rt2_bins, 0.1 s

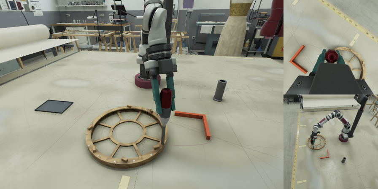R 523 134 173, 33 20 -92, 51 -86 0, 32. Camera 882 136 418, -85 -17 -49, -19 98 -1

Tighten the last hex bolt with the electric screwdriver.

0 128 128 128 128 128 128 253
